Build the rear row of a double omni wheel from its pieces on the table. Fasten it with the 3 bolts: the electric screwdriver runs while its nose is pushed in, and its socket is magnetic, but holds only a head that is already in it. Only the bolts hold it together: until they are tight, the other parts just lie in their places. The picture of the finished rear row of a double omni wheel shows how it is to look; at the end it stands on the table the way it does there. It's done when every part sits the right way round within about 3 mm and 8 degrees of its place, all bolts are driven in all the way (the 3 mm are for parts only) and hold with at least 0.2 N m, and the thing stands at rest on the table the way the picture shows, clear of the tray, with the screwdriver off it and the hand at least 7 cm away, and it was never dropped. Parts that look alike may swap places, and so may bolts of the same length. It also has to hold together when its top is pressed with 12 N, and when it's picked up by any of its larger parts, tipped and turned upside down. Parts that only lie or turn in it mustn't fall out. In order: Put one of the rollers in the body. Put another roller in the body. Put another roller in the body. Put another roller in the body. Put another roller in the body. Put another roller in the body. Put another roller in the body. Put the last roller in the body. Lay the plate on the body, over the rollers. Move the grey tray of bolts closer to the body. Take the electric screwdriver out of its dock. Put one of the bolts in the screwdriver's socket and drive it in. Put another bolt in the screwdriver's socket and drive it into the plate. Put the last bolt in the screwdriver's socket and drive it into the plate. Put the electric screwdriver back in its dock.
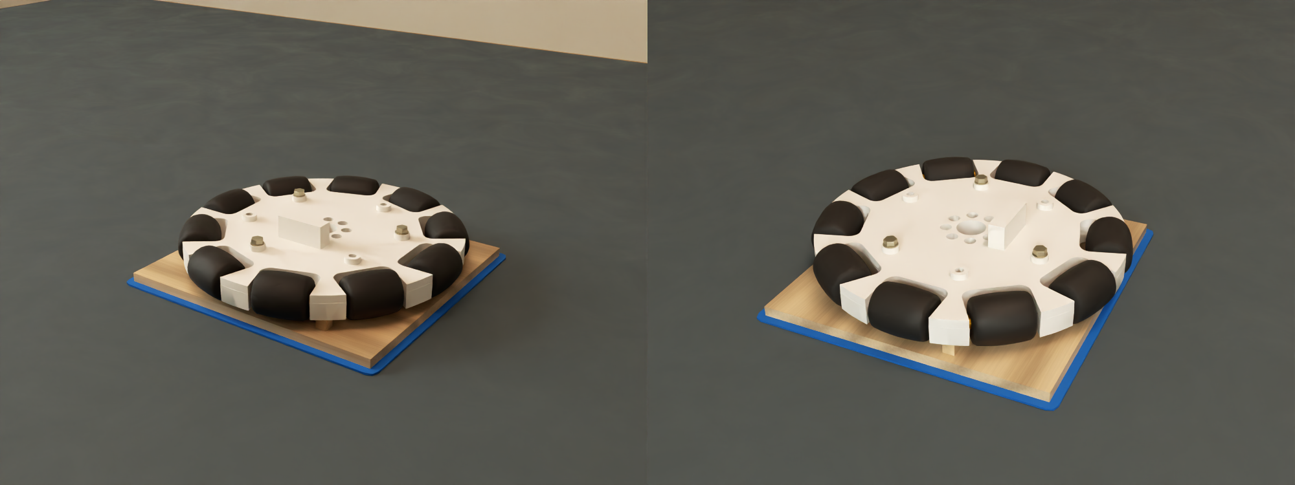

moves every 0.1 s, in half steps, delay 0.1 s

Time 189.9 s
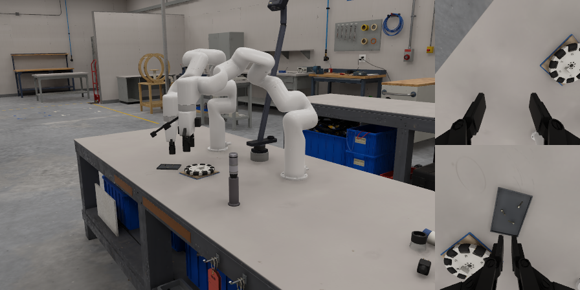C514 R438624728499600500491500600013e490507801 L468598643500600501515499599070e547525714

L578458436500498498496e523480489
L583460449500500498500
L587464453
L589470445
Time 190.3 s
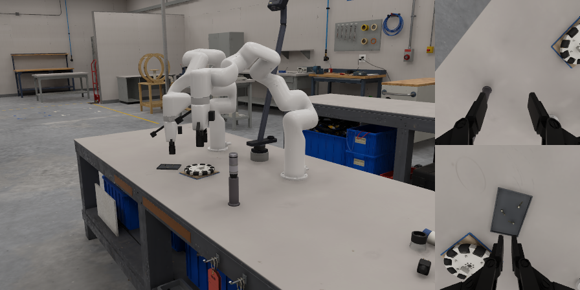C514 R437624728499600500491500600013e490507801 L484589630501600501515499599066e551521711

L584482439500500500496
L580490426
L573498422e494488464
L556502425
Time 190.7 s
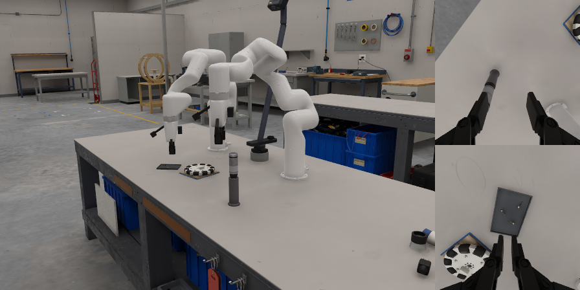C514 R437624728499600500491500600013e490507801 L503585616500600501515499599062e556517707

L544506436
L529504454
L511500475498500498503
hold
